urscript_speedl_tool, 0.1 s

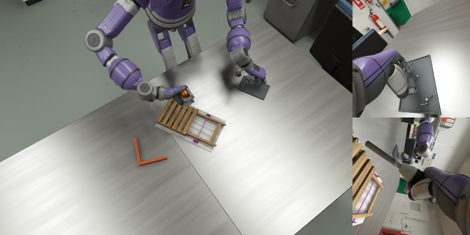R 47 943 534, 71 36 -60, 68 -15 72, 0, tips 35 65 102, 20 37 70, 5 35 69, -9 32 64. L 378 1084 735, 6 100 -5, -99 7 14, 4, tips 17 -33 106, 18 -61 108, 6 -44 74, -10 -40 66. Base. Camera 1100, -3 89 45, 100 3 0

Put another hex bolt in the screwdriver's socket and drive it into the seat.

speedl(in_tool([0.000, 0.000, 0.000, 0.00, 0.00, 0.00]), a=5) # right
rq_move(255) # right
set_thumb([0.000, 0.000, 0.000]) # right
set_index([0.000, 0.000, 0.000]) # right
set_middle([0.000, 0.000, 0.000]) # right
set_ring([0.000, 0.000, 0.000]) # right
speedl(in_tool([0.012, 0.014, 0.016, 0.01, -0.02, -0.37]), a=5) # left
rq_move(243) # left
set_thumb([0.000, 0.000, 0.000]) # left
set_index([0.000, 0.000, 0.000]) # left
set_middle([0.000, 0.000, 0.000]) # left
set_ring([0.000, 0.000, 0.000]) # left
set_base([0.000, 0.000, 0.00])
